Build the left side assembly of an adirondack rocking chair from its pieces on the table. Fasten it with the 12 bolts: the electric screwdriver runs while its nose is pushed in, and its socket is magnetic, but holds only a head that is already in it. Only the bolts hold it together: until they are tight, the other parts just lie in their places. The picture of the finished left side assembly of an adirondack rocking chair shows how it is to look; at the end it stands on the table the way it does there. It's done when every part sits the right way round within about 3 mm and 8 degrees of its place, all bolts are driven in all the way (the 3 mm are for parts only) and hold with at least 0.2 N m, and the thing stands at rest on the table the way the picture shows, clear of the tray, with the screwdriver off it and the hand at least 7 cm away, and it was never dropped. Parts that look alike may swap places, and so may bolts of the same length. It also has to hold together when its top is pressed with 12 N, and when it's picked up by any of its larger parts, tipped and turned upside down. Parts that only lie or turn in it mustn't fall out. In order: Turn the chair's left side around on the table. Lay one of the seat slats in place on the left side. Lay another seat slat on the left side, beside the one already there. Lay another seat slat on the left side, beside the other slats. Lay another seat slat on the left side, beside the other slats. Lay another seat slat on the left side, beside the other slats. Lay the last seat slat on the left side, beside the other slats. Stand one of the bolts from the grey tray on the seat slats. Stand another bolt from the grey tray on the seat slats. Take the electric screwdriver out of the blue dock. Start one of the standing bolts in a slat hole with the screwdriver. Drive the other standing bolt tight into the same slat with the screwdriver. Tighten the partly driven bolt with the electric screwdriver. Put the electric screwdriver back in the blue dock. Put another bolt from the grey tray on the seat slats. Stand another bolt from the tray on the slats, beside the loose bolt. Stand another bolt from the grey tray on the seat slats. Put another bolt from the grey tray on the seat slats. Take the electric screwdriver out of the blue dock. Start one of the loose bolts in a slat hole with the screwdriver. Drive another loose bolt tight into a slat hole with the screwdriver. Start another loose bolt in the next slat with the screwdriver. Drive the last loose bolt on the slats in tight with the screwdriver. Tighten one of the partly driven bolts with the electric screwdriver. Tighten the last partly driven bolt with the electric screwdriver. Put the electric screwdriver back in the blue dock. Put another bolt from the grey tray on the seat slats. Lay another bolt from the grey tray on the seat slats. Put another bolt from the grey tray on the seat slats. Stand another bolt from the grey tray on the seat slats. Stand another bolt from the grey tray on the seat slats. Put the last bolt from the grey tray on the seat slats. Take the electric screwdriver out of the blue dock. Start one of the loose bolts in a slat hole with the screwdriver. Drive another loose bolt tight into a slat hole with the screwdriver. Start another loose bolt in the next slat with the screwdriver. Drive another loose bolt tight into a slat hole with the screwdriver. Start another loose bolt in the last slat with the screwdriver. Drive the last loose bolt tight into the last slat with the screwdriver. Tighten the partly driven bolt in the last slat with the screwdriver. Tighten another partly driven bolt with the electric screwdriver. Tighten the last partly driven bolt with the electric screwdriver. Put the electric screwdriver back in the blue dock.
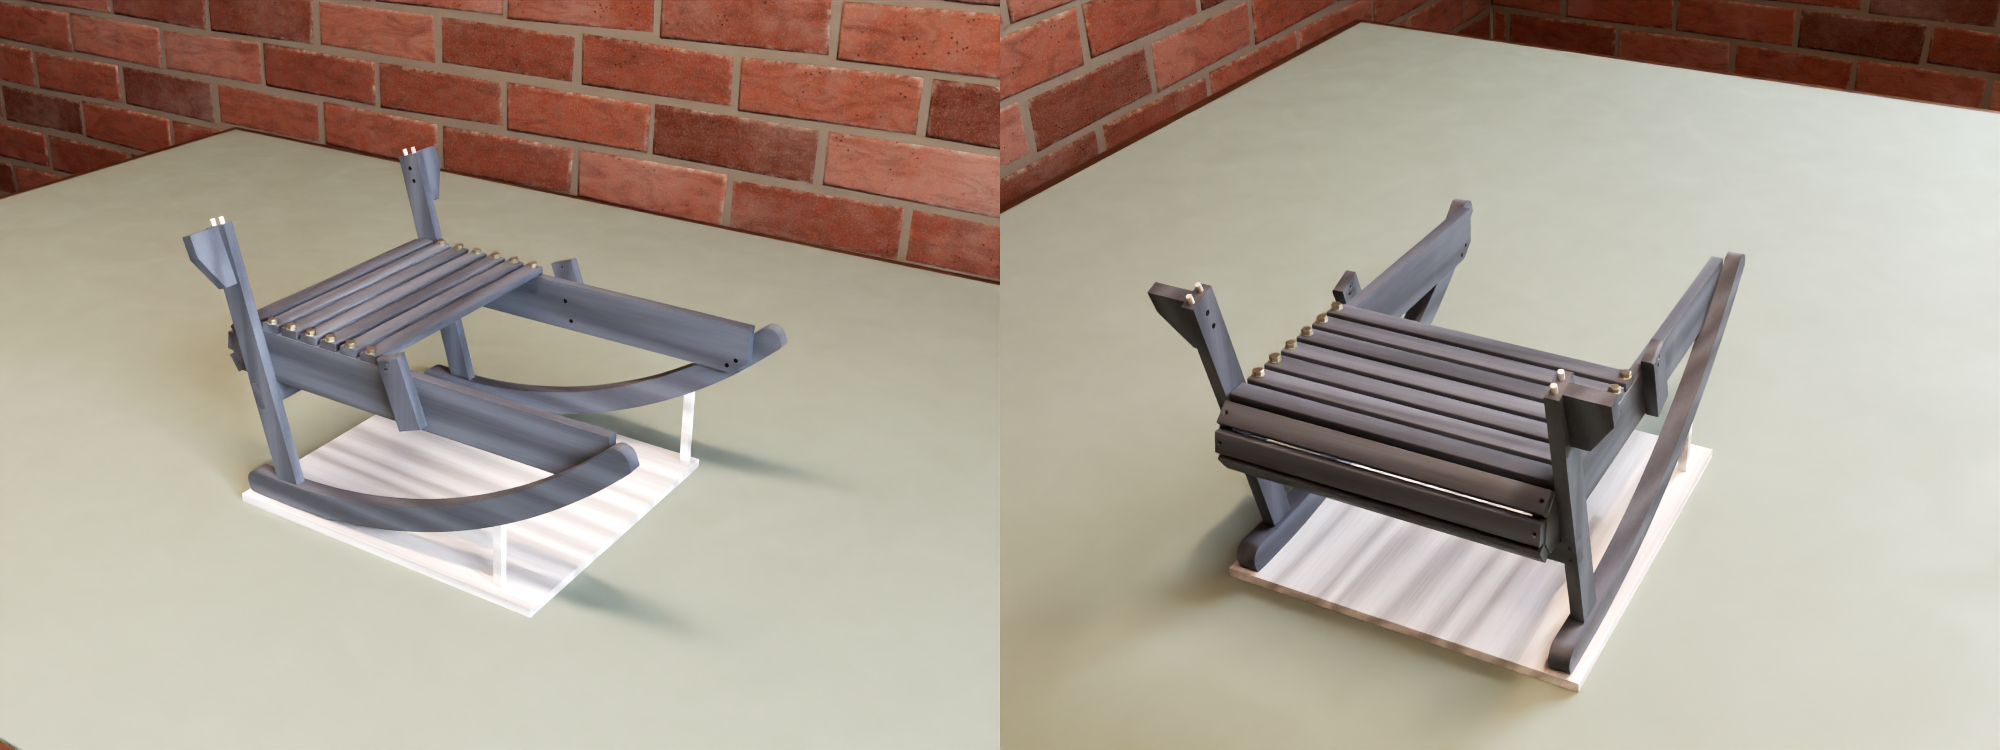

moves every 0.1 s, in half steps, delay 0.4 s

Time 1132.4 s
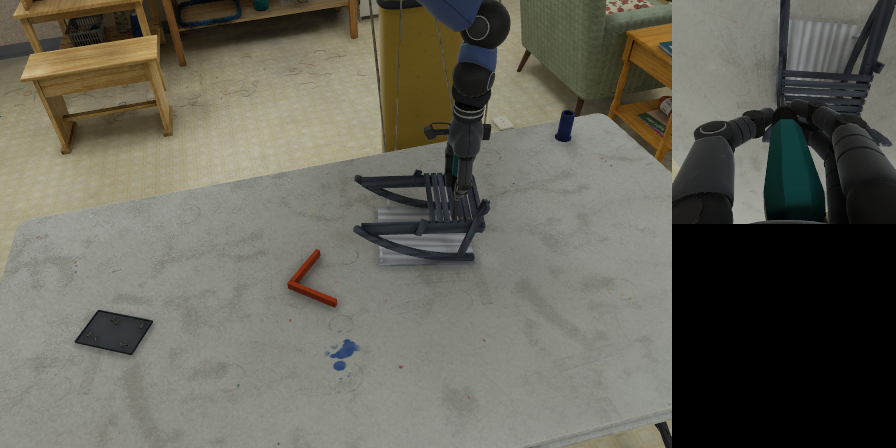C542 R553701504497600502502498600017t500477676i515517677m485518677e490566576

R502504504
hold
hold
R500504503
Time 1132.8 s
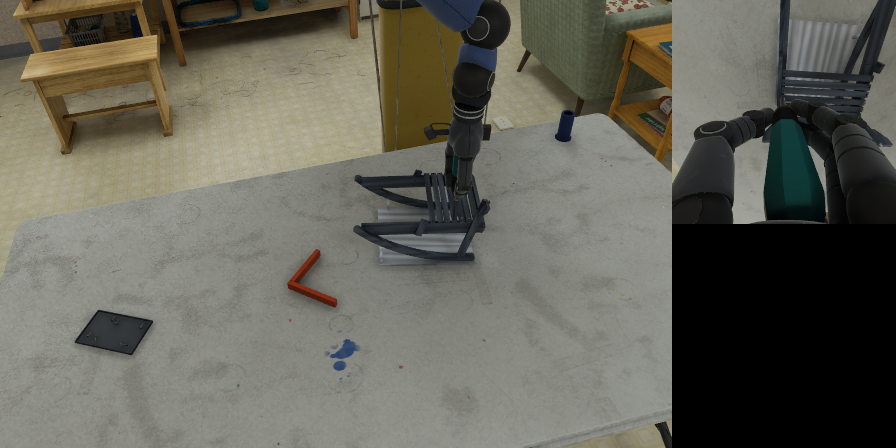C542 R553702504497600502502498600017t500477676i515517677m485518677e490567576

hold
hold
R502504504
hold
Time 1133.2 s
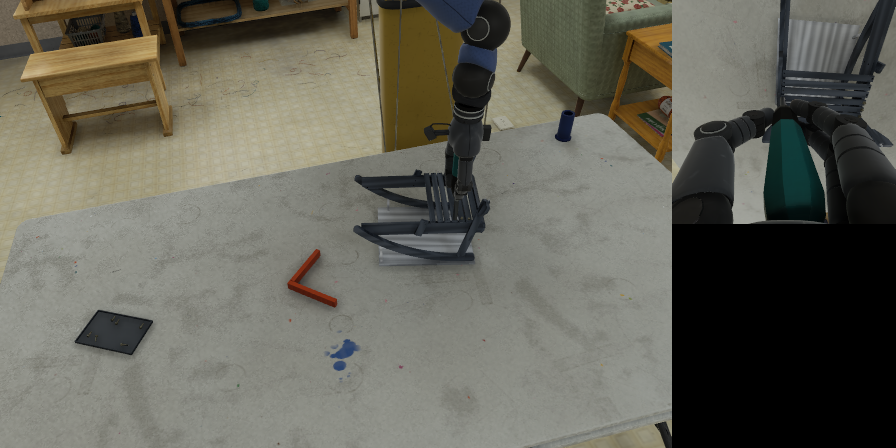C542 R553702504497600502502498600017t500477676i515517677m485518677e490567576

hold
R502504504
hold
hold
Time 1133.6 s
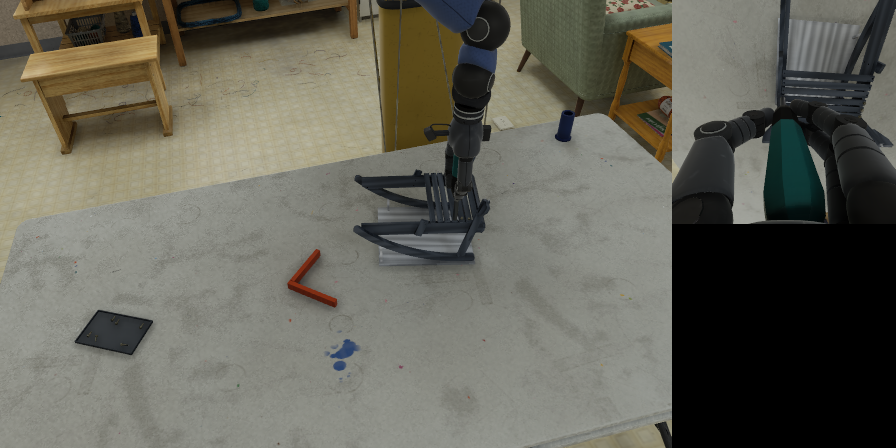C542 R553702504497600502502498600017t500477676i515517677m485518677e490567576

R502504504
Ri500484494
hold
hold
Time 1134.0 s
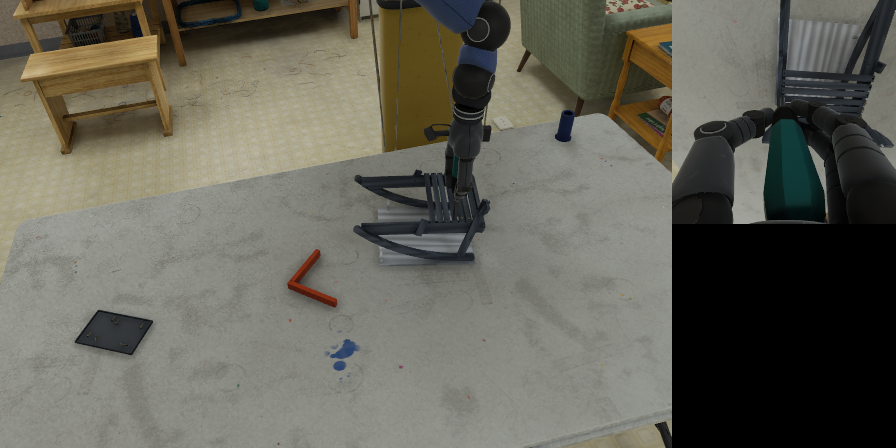C542 R553702504497600502502498600017t500477676i515517677m485518677e490567575

R500504503
hold
hold
hold
